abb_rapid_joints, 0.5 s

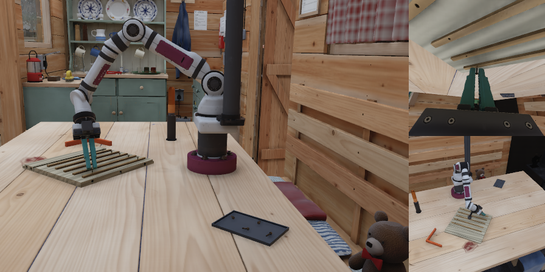R joints 6 52 94 22 70 -163, 385 98 804, -20 60 -78, -95 -31 1, 6. Camera 188 1221 1149, -13 -97 -22, -99 12 2
MoveAbsJ [6.3,52.4,94.1,22.1,70.1,-163.3], vmax, fine, tool0;
g_MoveTo 6.1;

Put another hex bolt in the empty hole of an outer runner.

MoveAbsJ [6.3,52.7,94.0,22.2,70.0,-163.5], vmax, fine, tool0;
g_MoveTo 0.1;
